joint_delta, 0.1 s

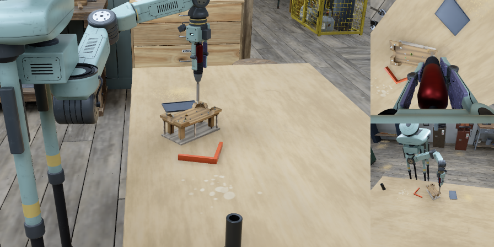R joints -88 113 89 67 69 99 -124, 596 477 245, 1 0 -100, 61 80 1, 35. Torso joints 619. Base. Camera 477 -1224 760, 4 91 -41, 100 -4 0

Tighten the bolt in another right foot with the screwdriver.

R502500501499499502500465 B500500500
